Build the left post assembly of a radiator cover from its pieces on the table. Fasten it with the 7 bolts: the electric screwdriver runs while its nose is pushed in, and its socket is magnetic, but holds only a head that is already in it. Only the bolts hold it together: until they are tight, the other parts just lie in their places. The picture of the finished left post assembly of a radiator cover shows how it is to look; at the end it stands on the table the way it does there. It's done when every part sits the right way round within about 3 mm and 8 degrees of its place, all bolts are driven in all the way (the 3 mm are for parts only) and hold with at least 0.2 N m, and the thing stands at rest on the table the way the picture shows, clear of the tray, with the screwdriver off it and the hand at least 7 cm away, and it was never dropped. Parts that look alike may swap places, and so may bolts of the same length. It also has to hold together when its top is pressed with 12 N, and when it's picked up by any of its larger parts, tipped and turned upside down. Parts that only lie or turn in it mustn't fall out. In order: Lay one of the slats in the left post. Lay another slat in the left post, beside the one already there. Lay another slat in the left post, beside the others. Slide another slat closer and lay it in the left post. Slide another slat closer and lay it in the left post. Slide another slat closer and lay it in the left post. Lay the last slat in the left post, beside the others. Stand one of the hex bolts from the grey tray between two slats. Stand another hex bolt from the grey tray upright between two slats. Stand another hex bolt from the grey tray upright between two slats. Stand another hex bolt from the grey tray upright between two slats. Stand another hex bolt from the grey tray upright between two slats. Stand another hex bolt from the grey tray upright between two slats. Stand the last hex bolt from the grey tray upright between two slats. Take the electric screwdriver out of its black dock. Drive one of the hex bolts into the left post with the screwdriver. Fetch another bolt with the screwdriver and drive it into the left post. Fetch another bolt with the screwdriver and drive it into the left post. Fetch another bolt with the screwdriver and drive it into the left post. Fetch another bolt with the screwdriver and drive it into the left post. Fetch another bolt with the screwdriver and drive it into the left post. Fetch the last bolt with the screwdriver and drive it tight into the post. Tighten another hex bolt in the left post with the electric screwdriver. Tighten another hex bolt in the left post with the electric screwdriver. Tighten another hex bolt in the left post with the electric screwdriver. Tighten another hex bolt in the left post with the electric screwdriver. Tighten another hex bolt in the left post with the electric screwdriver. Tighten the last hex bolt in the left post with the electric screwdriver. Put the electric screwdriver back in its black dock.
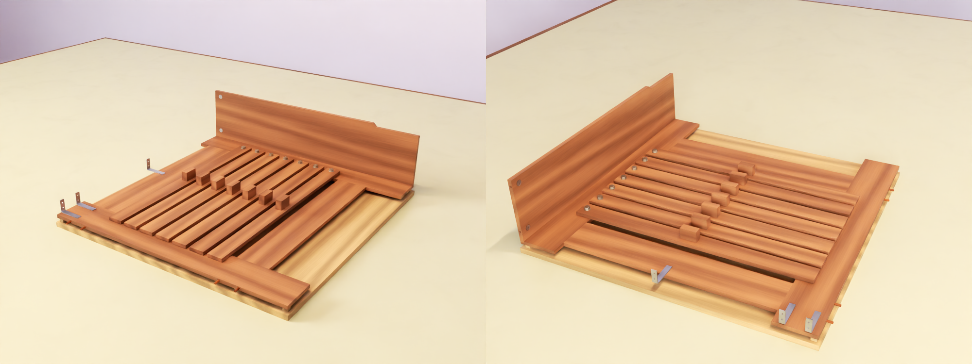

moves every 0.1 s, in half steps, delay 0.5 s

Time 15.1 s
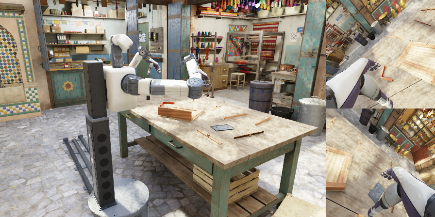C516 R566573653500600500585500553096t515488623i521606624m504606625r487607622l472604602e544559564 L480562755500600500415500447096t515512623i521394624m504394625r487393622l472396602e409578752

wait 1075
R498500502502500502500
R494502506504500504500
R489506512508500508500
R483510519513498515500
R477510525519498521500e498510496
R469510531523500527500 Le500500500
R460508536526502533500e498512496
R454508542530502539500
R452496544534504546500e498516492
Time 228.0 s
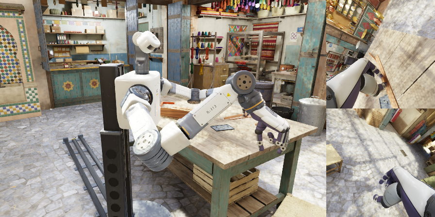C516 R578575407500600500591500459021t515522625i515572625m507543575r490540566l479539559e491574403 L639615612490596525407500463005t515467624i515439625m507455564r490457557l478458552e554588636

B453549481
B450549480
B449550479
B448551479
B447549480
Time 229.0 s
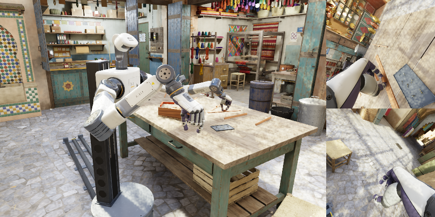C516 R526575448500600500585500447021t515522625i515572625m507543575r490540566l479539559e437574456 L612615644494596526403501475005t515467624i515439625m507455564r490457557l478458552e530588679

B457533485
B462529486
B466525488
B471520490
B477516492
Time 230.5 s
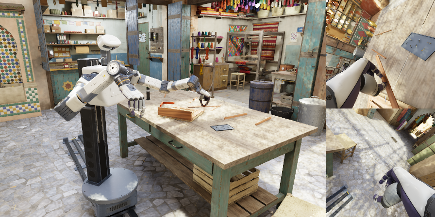C516 R469575493500600500577500437021t515522625i515572625m507543575r490540566l479539559e383574514 L580615676497596527401501488005t515467624i515439625m507455564r490457557l478458552e504588722

hold
hold
hold
hold
hold
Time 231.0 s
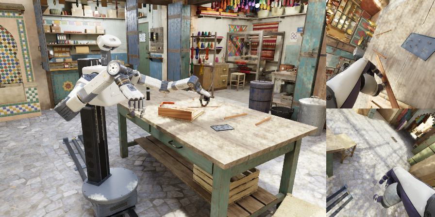C516 R470575493500600500577500437021t515522625i515572625m507543575r490540566l479539559e383574513 L580615676497596527401500488005t515467624i515439625m507455564r490457557l478458552e504588722

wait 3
L498500502500502500500
L496500504500508500500
L494500510500516500500
L489500517500524500500
L487502521498530500500
L485500525498536502500
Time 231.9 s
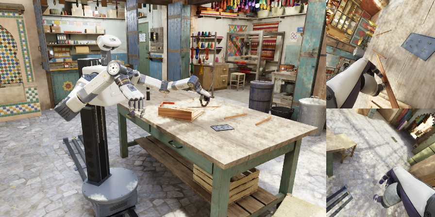C516 R470575493500600500577500437021t515522625i515572625m507543575r490540566l479539559e383574513 L580615676497596527401500488005t515467624i515439625m507455564r490457557l478458552e504588722

L483502527498538502500
L483500527498538500500
L483500525498538500500
L485500525498538502500
L485500525498538502500
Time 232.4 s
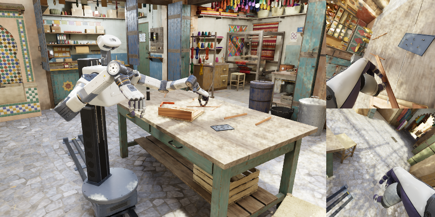C516 R470575493500600500577500437021t515522625i515572625m507543575r490540566l479539559e383574513 L579615679502596527400501505005t515467624i515439625m507455564r490457557l478458552e501588730

L485502527498538502500
L483502527498540500500
L485500527498538500500
L485500525498538500500
L485500525498538502500
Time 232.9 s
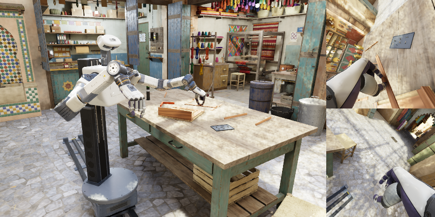C516 R470575493500600500577500437021t515522625i515572625m507543575r490540566l479539559e383574513 L575615686510597524408500538005t515467624i515439625m507455564r490457557l478458552e494587745

L483502527498538502500
L485502527498538500500
L485502527500538500500
L485502525500538500500
L485500527500538500500
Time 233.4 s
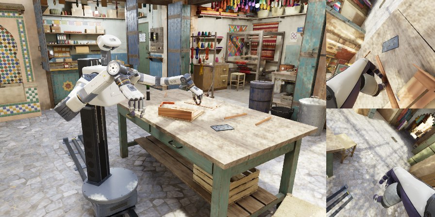C516 R469575493500600500577500437021t515522625i515572625m507543575r490540566l479539559e383574513 L571615692517597518426500567005t515467624i515439625m507455564r490457557l478458552e487582756

L485500527500538500500
L485500527500538500500
L485500525500538502500
L485500527500540500500
L485500525498540500500e500494502
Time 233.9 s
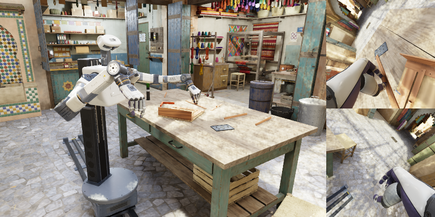C516 R469575493500600500577500437021t515522625i515572625m507543575r490540566l479539559e383574513 L567616699521597511453500588005t515467624i515439625m507455564r490457557l478458552e481578763

L485502525500538500500t502493499
L485500527500538500500
L485502525500538500500t501493498
L487502525500538500500
L487506525502538500500
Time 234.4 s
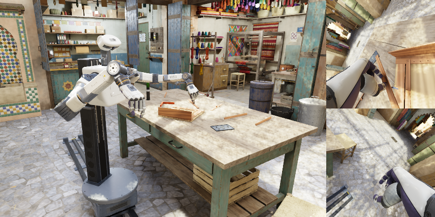C516 R470575493500600500577500437021t515522625i515572625m507543575r490540566l479539559e383574513 L563616705524597503486500599005t515467624i515439625m507455564r490457557l478458552e479576765

L485508525500538500500
L485518525500536500500
L487530523502532500500
L491544518502526500500
L496554510
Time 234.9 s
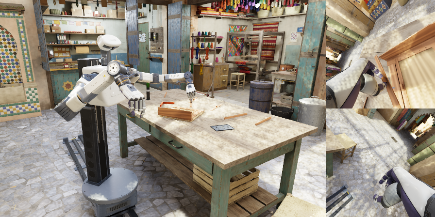C516 R470575493500600500577500437021t515522625i515572625m507543575r490540566l479539559e383574513 L559616712524597494521501598005t516467624i515439625m507455564r490457557l478458552e480576764

L498562504
L500562500500502500500
L502556500t500493498
L502544500
L500530500
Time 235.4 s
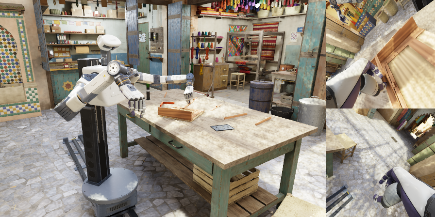C516 R469575493500600500577500437021t515522625i515572625m507543575r490540566l479539559e383574513 L555622718522597488549500587005t516467624i515439625m507455564r490457557l478458552e482579761

L500514500502498500500
hold
hold
hold
hold
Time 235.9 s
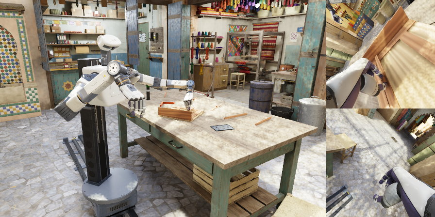C516 R470575493500600500577500437021t515522625i515572625m507543575r490540566l479539559e383574513 L555637718521597487551501586005t516467624i515439625m507455564r490457557l478458552e483585759

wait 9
Lt499494499
hold
Lt500493498
hold
hold
hold
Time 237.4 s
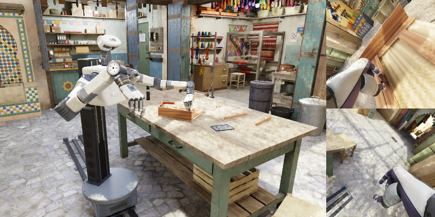C516 R470575493500600500577500437021t515522625i515572625m507543575r490540566l479539559e383574513 L555638718521597488550500586005t516467624i515439625m507455564r490457557l478458552e483585759

hold
hold
hold
hold
Lt501493498
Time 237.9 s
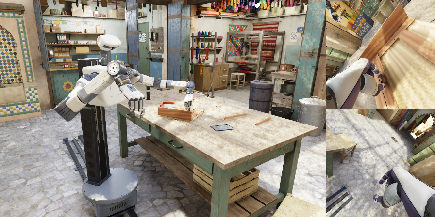C516 R470575493500600500577500437021t515522625i515572625m507543575r490540566l479539559e383574513 L555638718521597488550500586005t515468624i515439625m507455564r490457557l478458552e483585759

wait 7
Lt502493498
hold
hold
Lt500493498
hold
hold
hold
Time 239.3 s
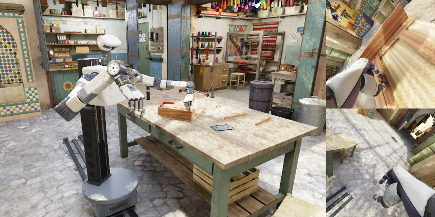C516 R470575493500600500577500437021t515522625i515572625m507543575r490540566l479539559e383574513 L555638718521597488550500586005t515468624i515439625m507455564r490457557l478458552e483585759

hold
hold
hold
hold
hold
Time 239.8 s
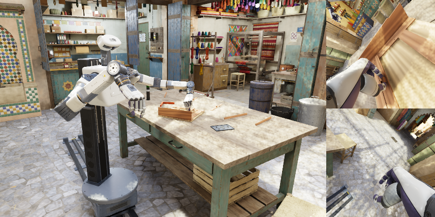C516 R470575493500600500577500437021t515522625i515572625m507543575r490540566l479539559e383574513 L555638718521597488550500586005t515467624i515439625m507455564r490457557l478458552e483585759

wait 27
L500502500
L500504498500500502500
L502506498500498504500
L502510498498498504500
L500512498
L500510500
L500508502
L500506500
L500506500t501494499
hold
